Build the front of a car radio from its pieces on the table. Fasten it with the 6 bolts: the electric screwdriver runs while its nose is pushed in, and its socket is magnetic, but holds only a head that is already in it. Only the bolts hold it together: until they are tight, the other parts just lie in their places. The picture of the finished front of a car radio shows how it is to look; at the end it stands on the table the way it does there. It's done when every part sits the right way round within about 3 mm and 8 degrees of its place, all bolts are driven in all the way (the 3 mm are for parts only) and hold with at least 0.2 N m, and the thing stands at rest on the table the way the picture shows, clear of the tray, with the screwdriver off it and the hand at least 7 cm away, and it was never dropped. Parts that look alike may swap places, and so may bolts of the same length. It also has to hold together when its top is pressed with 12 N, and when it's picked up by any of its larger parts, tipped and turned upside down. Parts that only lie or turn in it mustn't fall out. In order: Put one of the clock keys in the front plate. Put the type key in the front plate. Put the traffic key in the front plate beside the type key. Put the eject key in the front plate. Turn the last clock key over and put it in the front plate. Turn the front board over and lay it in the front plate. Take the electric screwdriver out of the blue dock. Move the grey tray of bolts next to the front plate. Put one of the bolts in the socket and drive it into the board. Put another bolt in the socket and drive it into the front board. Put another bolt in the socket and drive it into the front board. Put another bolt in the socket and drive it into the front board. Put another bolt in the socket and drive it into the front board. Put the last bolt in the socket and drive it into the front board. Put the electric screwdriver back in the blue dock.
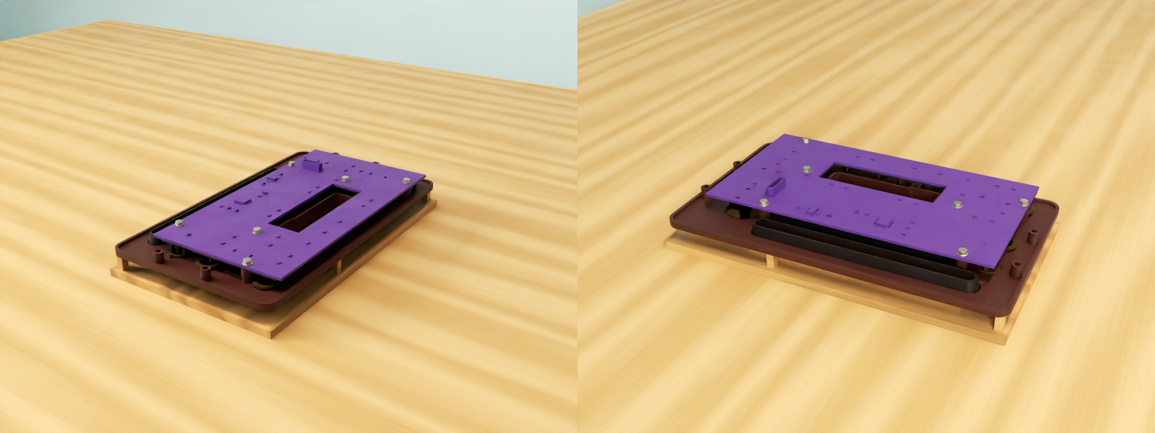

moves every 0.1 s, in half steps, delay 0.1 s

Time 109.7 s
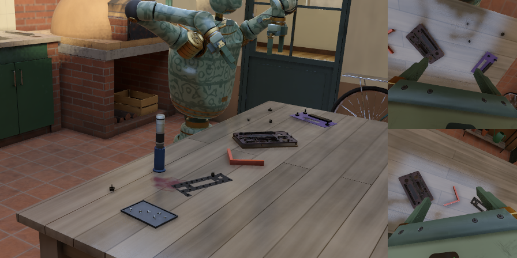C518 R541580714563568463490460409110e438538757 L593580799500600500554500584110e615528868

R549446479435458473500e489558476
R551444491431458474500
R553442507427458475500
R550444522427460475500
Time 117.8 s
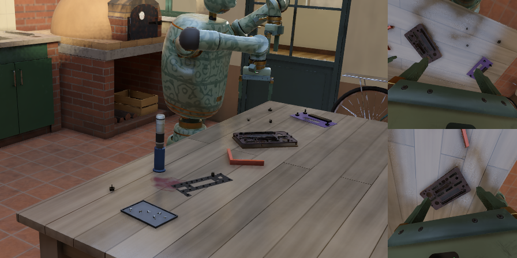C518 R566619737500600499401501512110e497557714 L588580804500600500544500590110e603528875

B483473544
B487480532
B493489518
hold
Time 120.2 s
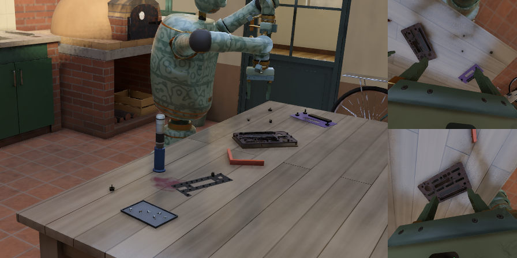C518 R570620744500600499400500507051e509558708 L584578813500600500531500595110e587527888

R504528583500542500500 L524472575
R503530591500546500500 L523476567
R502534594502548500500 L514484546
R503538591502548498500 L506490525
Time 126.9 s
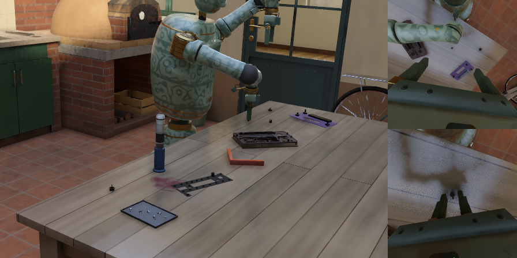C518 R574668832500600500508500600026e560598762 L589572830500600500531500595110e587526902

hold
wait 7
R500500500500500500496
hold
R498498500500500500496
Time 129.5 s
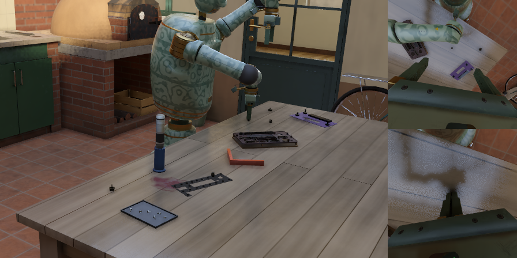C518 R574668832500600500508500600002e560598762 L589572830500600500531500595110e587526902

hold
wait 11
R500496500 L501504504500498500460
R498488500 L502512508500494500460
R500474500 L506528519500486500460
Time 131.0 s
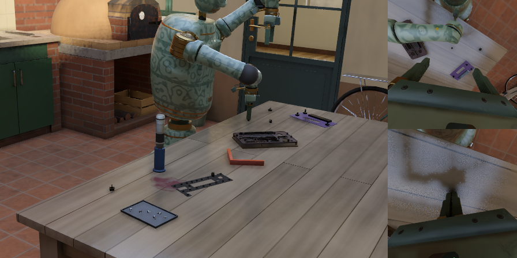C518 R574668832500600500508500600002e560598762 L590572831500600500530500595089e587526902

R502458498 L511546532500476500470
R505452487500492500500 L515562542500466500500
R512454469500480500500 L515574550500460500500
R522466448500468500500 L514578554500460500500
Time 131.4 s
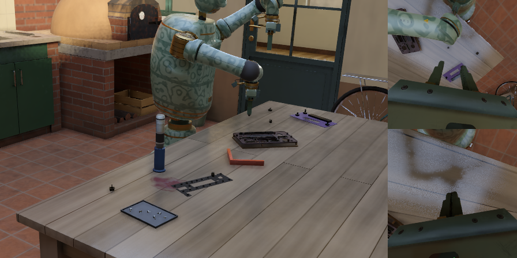C518 R574659830500600500504500600002e561591758 L592585838500600500509500600040e591534912

R531482428498454500500 L516578556500458500500
R537494414498446500500 L518578555500458500500
R539496408500442500500 L519578557500458500500
R540496401500440500500 L517576558502458500500
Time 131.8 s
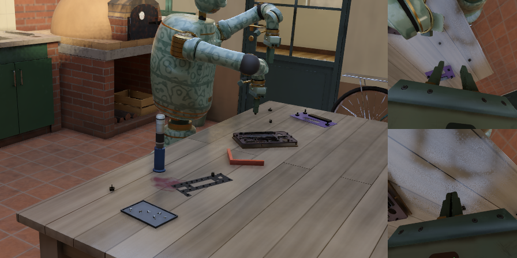C518 R581655816500600500473500596002e558585749 L596600849500600499481501598040e592542922

R542494403500440500500 L516576554502458500500
R544496402498440500500 L518578553500458500500
R545500404498442500500 L518578555500460500500
R545500404500440500500 L519578557500460498500
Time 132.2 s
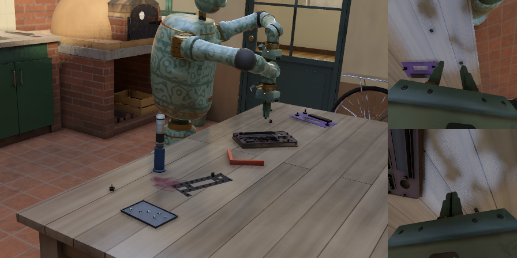C518 R590655794500600499433500574002e552578737 L600618861500600500450500586040e592553933

R541498405500440500500 L519580557500458498500
R539496408500440500500 L518580555500458500500e481538537
R538496404500440500500 L518580555502458500500
R538496404500440498500 L517578550502462498500
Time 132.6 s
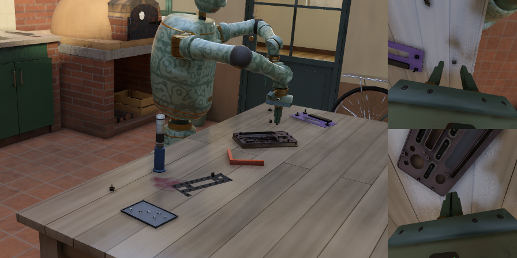C518 R600655773499600500407500537002e547574731 L604636874500600499425500566040e588563943

R539502406500440498500 L515576542500468498500
R539504416500446500500 L511564532500476500500
R530510430498454500500 L509552521500484500500
R518516451498468498500 L504536509500492498500
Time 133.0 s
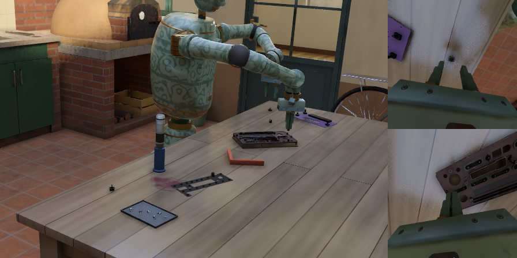C518 R610655750499600500401499490002e546575730 L608654884499600500410500544040e585573947

R508518472500482498500 L500520502
R503514487500492498500 L498510500
R499508496
hold
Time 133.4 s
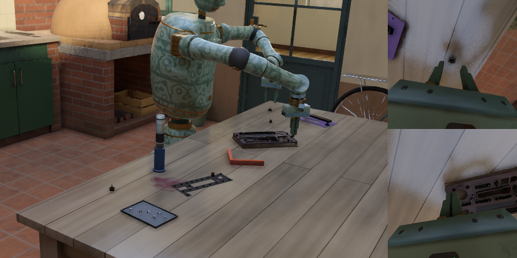C518 R612659745501600499403500477002e546577730 L608659884500600500409500542040e585574947

R498500500
hold
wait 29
R498502500
R498506500
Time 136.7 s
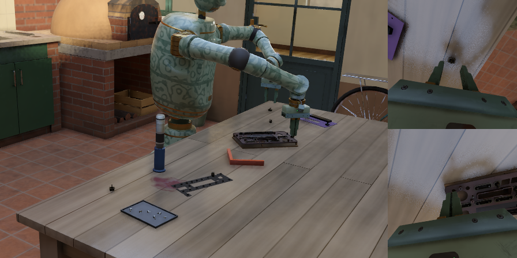C518 R612659745501600499403500477002e546577730 L608659885500600500409501542040e585574947

R498508498
R496508499
R496510499
R496510499500502500500
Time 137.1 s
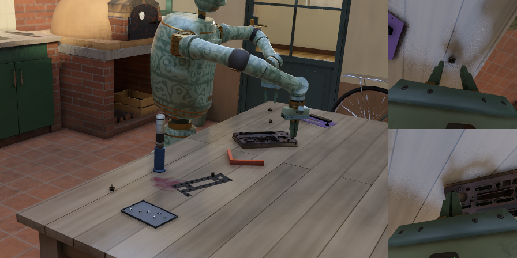C518 R611661744501600499403500477002e546578730 L608659885500600500409501542040e585574947

R498508498
R498504500
R498502500502500500500
R498500500500500502500
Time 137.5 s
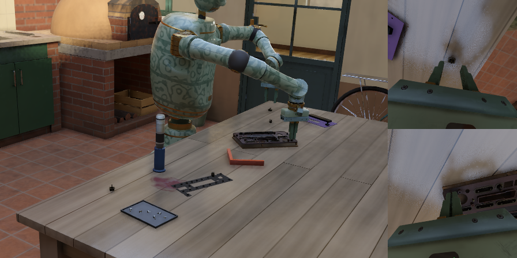C518 R611663744500600499402500478002e546579730 L608659885500600500409501542040e585574947

hold
R498500500498500500500
hold
hold
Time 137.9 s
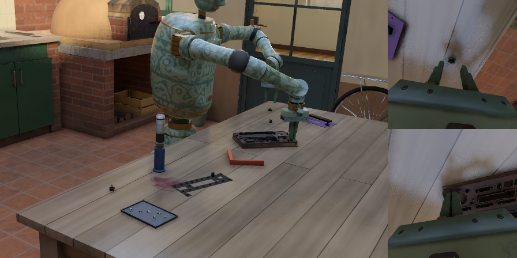C518 R611663744500600499402500478002e546579731 L608659885500600500409501542040e585574947

R498500500502500500500
hold
R500500500498500500500
hold
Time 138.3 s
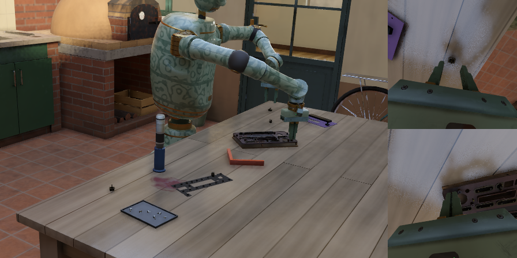C518 R611663744500600500402500478002e546580731 L608659884500600500409501542040e585574947

hold
R498498500502500500500
hold
R500500500
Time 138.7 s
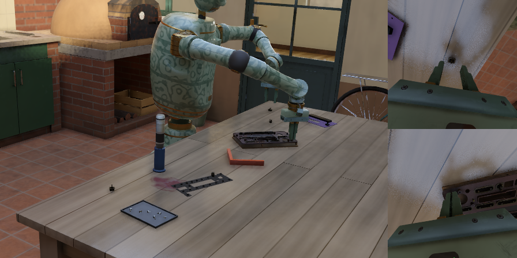C518 R611663744500600500402500478002e546580731 L608659884500600500409501542040e585574947

R500502500
R498502500
R498502500
R498504500
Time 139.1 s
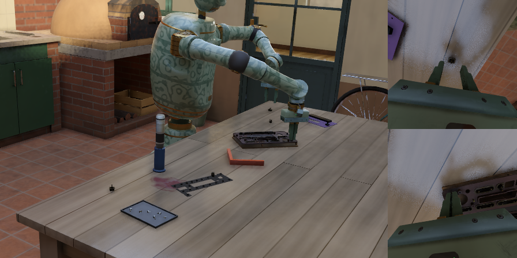C518 R611664744500600500402500478002e546580731 L608659885500600500409501542040e585574947

R498504500
hold
hold
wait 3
R498502500500500500514
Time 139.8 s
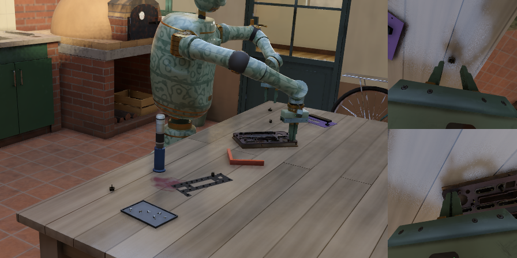C518 R611664744500600500402500478002e546580731 L608659885500600500409501542040e585574947

R498502500500500500506
R498500500500500500496
R498496500
R500488500
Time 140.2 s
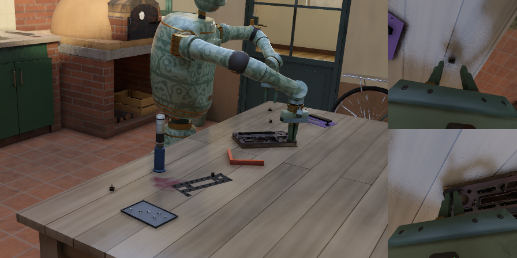C518 R611665744500600499402500478007e546580731 L608659884500600500409501542040e585574947

R500478500
R500468500
R500460500
R500460500500500500523
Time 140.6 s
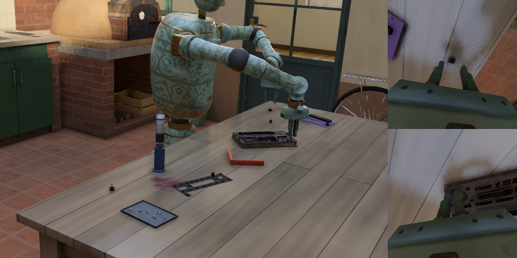C518 R611658744501600499402500478011e545576729 L608659884500600500409501542040e585574947

R498468500
R500480500
R498492500
hold
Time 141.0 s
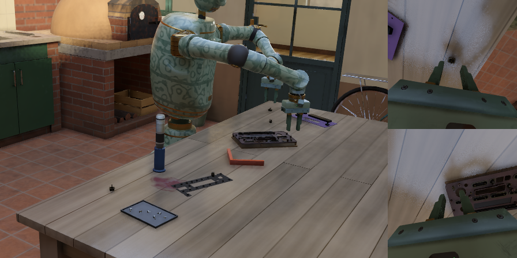C518 R611653744500600499402500478034e545573729 L608659885500600500409501542040e585574947

hold
R500498500
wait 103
L500498500500500500486
L500504500
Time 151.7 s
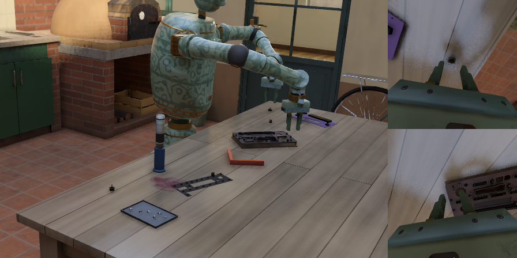C518 R611653744500600499402500478034e545573729 L608659885500600500409501542028e585574947

L500512500
L502524500
L502534502
L500532502
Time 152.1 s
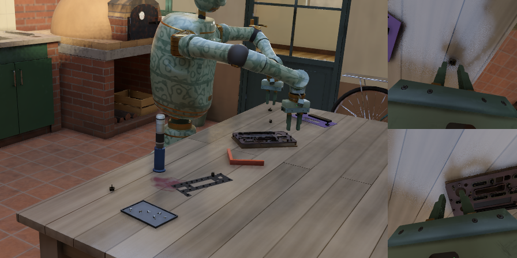C518 R611653744500600499402500478034e545573729 L608664885500600500409500542026e586576945

L500522500
L498514500
L498508500
L498504500
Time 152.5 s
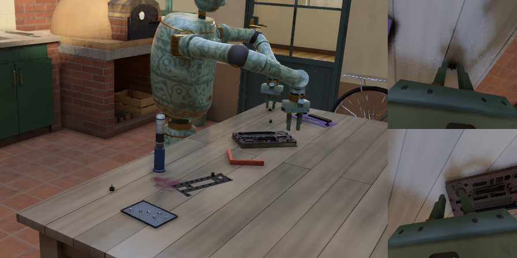C518 R611653744500600499402500478034e545573729 L608668885500600500409500542026e587578945

L500502500
hold
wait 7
L498500500500500500496
hold
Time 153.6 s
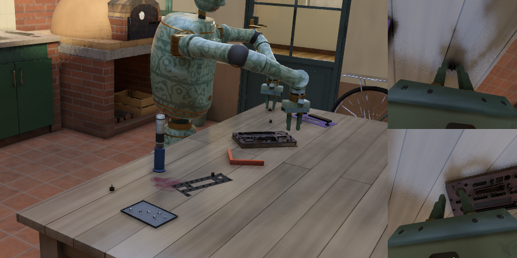C518 R611653744500600499402500478034e545573729 L609668885500600500409501542026e587578944

hold
L500498500500500500496
hold
L500498500500500500496
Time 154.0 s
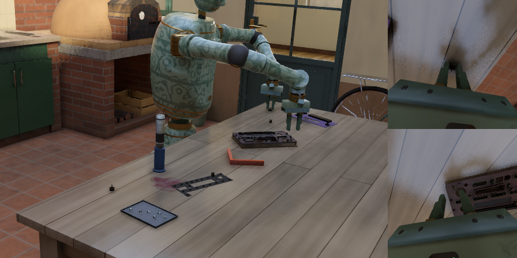C518 R611653744500600499402500478034e545573729 L609668885500600500409500542018e587578944

hold
L498500500500500500496
hold
L498500500500500500497
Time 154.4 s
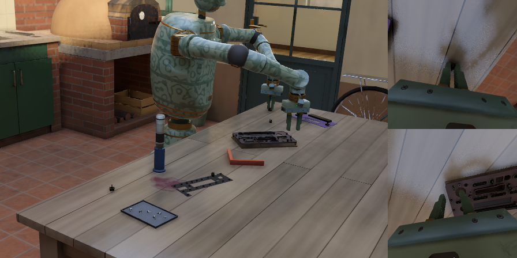C518 R611653744500600499402500478034e545573729 L608668885500600500409500542010e587578944

hold
L500498500500500500497
hold
hold
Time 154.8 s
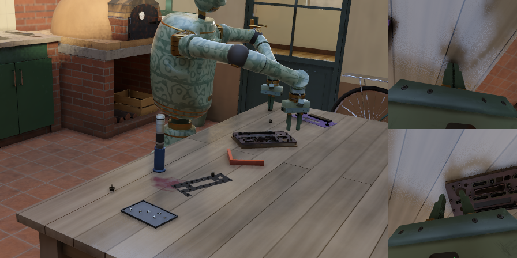C518 R611653744500600499402500478034e545573729 L609668885500600500409500542002e587578944

hold
hold
L498500500500500500506
hold
hold
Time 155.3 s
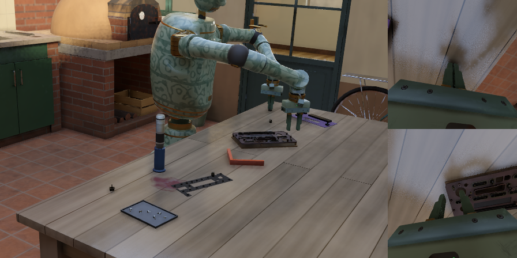C518 R611653744500600499402500478034e545573729 L608669885500600500409500542002e587578944

L500496500
L500490502
L500480502
L500470500
L500460498
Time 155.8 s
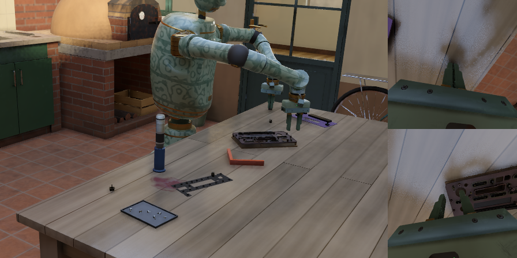C518 R611653744500600499402500478034e545573729 L609665885500600500409500542002e586577946

L498454498
L500464500
L500478500
L500488500
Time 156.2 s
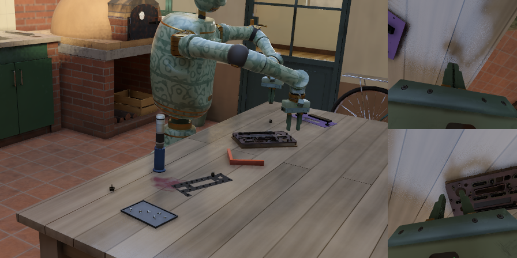C518 R611653744500600499402500478034e545573729 L609657885500600500409500542002e585574947

hold
hold
hold
hold
B500498498
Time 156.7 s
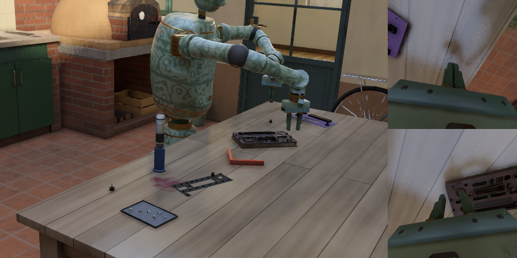C518 R611653744500600499402500478034e545573729 L609656885500600500409500542002e585573947

B498490490
B496478478
B495472471
B495474473
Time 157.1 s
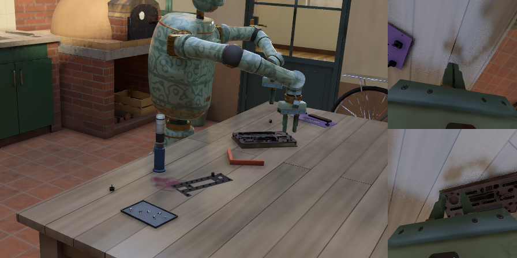C518 R601653730500600499401500484034e534573718 L607656870500600500412500547002e587573934

B497484484
B499490491
B499484485
B498473475
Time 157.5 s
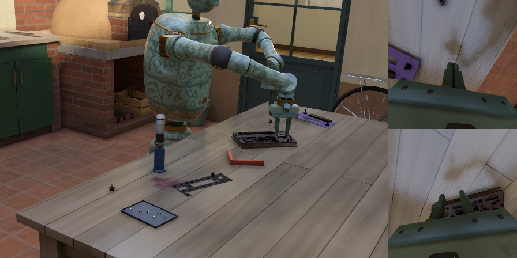C518 R594653721500600499401500488034e527573712 L605657861500600499414500551002e587573926

B498470471
B498477478
B499488489
B500488488
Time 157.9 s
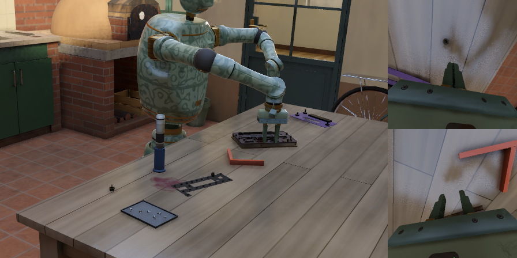C518 R579653702500600500400500495034e512573698 L601656841500600500418500557002e588573907

B500479478
B500471471
B500472473
B500484484
